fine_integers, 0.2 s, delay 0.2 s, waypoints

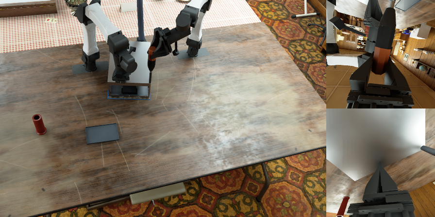R 303 -151 893, 7 11 -99, 48 87 14, 0. L 346 -53 1067, 11 -93 -34, 99 12 0, 34. Camera 1401 -410 2071, -58 25 -78, 29 95 9
30283,-15123,89262,7680,29951,1998,0,34571,-5332,106680,13532,15349,-9507,3380

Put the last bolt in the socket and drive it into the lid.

30256,-15104,89308,7710,29907,1989,0,34639,-5330,106680,13488,15394,-9493,2402
